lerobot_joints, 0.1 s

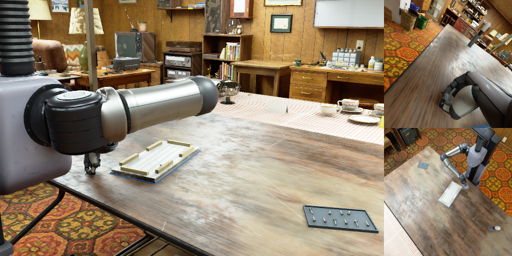R joints 96 17 66 116 71 29 -138, 311 163 -2, -23 8 -97, 33 95 0, 0, tips 15 33 90, 16 44 92, 5 36 59, -8 34 53. Torso joints 653. Base. Camera -301 -706 438, 76 59 -27, 62 -79 1
{"j1.pos": 95.6, "j2.pos": 17.0, "j3.pos": 65.8, "j4.pos": 116.2, "j5.pos": 71.4, "j6.pos": 29.4, "j7.pos": -137.8, "grip.pos": 0, "thumb_x.pos": 14.8, "thumb_y.pos": 33.2, "thumb_z.pos": 90.2, "index_x.pos": 15.9, "index_y.pos": 44.3, "index_z.pos": 91.7, "middle_x.pos": 5.3, "middle_y.pos": 36.4, "middle_z.pos": 59.5, "ring_x.pos": -8.1, "ring_y.pos": 33.8, "ring_z.pos": 52.7, "t1.pos": 653.4, "forward.pos": 0.0, "left.pos": 0.0, "turn_left.pos": 0.0}

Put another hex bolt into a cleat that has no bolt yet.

{"j1.pos": 98.2, "j2.pos": 16.9, "j3.pos": 66.7, "j4.pos": 117.6, "j5.pos": 71.7, "j6.pos": 31.1, "j7.pos": -137.8, "grip.pos": 0, "thumb_x.pos": 15.0, "thumb_y.pos": 33.4, "thumb_z.pos": 89.3, "index_x.pos": 16.1, "index_y.pos": 43.8, "index_z.pos": 90.8, "middle_x.pos": 5.4, "middle_y.pos": 36.3, "middle_z.pos": 59.7, "ring_x.pos": -8.1, "ring_y.pos": 33.8, "ring_z.pos": 52.5, "t1.pos": 654.2, "forward.pos": 0.0, "left.pos": 0.1, "turn_left.pos": 0.0}
